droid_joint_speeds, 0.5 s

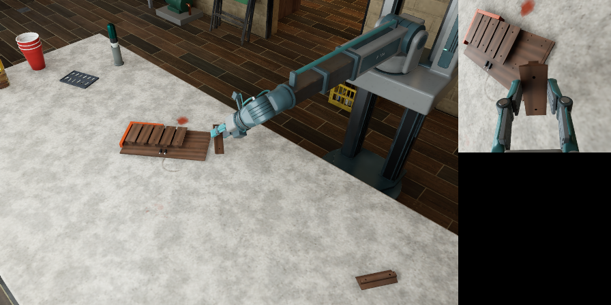R joints 8 87 120 120 -43 -77 -64, 766 -248 88, 10 -68 -73, -86 31 -41, 36. Torso joints 555. Base. Camera 1471 478 936, -53 -51 -68, -69 72 0

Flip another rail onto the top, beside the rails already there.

[0.29, 0.07, 0.019, 0.019, 0.62, 0.09, -0.01, 0.74, 0.000, 0.000, 0.000, 0.000]
